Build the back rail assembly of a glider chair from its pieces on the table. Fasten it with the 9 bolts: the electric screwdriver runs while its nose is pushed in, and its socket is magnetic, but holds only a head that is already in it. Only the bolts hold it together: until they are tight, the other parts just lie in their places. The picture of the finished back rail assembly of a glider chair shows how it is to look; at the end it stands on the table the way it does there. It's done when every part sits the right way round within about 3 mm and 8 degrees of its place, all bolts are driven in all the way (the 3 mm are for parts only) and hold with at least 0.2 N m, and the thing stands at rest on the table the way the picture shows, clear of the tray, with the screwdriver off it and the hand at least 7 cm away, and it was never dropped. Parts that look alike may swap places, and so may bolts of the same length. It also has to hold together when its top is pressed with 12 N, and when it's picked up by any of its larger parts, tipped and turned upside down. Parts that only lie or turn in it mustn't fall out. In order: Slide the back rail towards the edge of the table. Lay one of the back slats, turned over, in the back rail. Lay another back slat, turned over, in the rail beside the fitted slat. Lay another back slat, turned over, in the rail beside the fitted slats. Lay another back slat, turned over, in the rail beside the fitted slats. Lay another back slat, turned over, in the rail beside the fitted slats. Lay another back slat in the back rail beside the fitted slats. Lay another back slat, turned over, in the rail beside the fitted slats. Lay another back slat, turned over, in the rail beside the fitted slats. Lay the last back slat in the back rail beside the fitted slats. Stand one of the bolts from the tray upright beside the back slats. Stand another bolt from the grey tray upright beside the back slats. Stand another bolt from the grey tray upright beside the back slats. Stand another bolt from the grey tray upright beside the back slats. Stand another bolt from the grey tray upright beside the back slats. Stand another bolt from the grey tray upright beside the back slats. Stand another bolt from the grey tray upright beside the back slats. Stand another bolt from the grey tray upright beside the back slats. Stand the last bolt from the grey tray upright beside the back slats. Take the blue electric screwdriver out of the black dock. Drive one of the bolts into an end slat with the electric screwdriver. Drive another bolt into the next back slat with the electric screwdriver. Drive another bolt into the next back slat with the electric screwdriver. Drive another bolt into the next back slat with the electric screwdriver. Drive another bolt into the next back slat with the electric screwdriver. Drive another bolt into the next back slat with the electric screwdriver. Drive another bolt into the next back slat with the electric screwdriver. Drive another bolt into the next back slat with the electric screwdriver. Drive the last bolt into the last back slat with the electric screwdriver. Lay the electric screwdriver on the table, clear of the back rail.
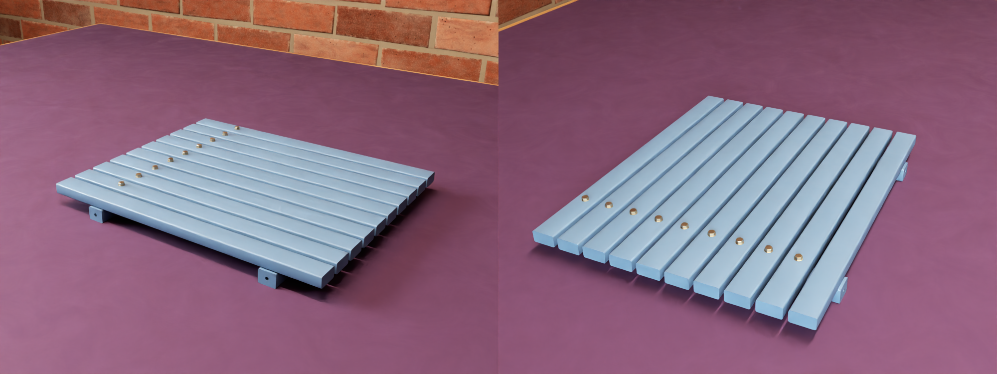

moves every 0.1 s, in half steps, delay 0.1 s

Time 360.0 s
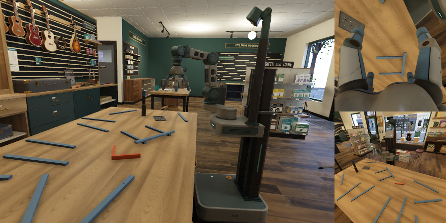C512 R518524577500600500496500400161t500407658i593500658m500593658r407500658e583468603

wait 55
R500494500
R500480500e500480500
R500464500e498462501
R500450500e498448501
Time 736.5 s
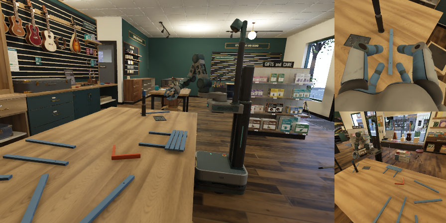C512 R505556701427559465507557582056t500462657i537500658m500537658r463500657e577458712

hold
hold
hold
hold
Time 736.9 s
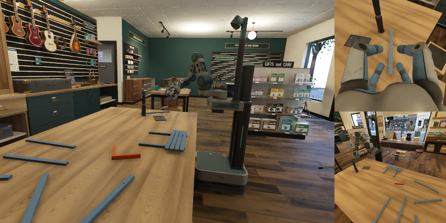C512 R505556701427559465507557582056t500462657i537500658m500537658r463500657e576457713

R500498500
hold
hold
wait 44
R500500500504498500500
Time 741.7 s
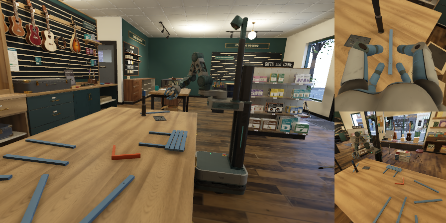C512 R505556701427559465507557582056t500462657i537500658m500537658r463500657e577457712

R500500502508494502500
R498502500518486502500e502500476
R496504500528480502500e504500458
R496504494538472504500e504500448
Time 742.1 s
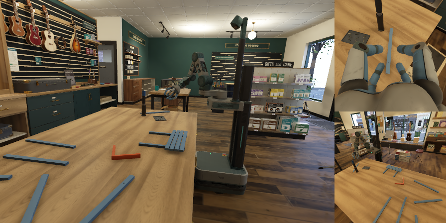C512 R505556701430563466499546589056t500462657i537500658m500537658r463500657e577456708

R496506498544466504500
R496508498546460502500
R494510498546458502500
R494508498546458502500
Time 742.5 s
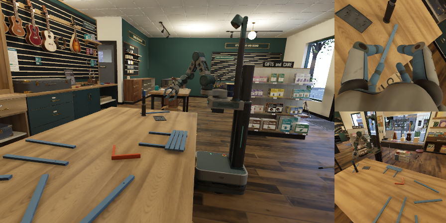C512 R504558701437572470471515595056t500462657i537500658m500537658r463500657e576455700

R498506496546456502500
R496506498544454500500
R496506498540454498500
R496506498540452498500
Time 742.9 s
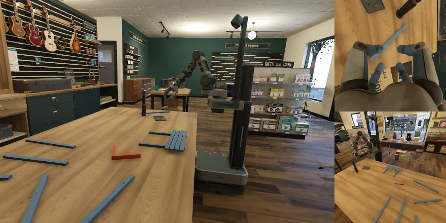C512 R504560700447581474441486579056t500462657i537500658m500537658r463500657e575454694

R496508498538452498500
R494508498536450498500
R494508498534448498500
R496508498534448496500
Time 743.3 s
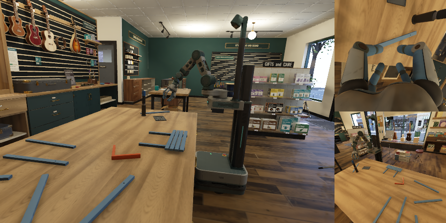C512 R503562700457588479416469545056t500462657i537500658m500537658r463500657e573454690

R496508496532448494500
R494508496530446494500
R494508498530446494500
R496508498528444494500
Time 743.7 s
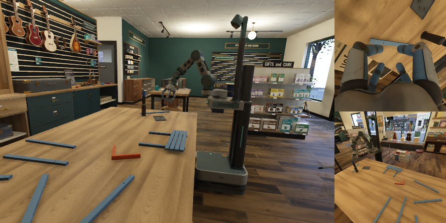C512 R502564700468593485405468501056t500462657i537500658m500537658r463500657e570455687

R496506496524444492500
R494506498522444492500
R494508498522442490500
R494510496520442490500
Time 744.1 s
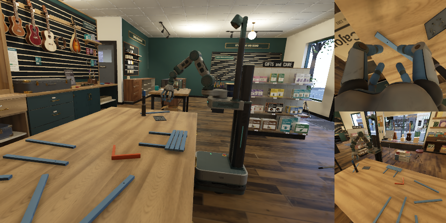C512 R501565699479597490413477457056t500462657i537500658m500537658r463500657e566456685

R494508498518442488500
R494508500518442488500
R494508498516440488500
R496508496512444488500e478518492
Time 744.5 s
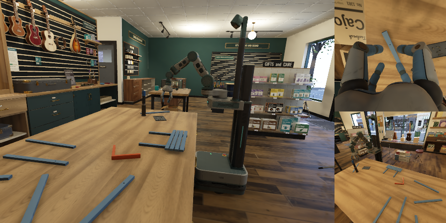C512 R500567699491600496439491421056t500462657i537500658m500537658r463500657e560459684

R496508498510452488500
R498506498506464490500
R498502496504478494500
R500502498502488496500
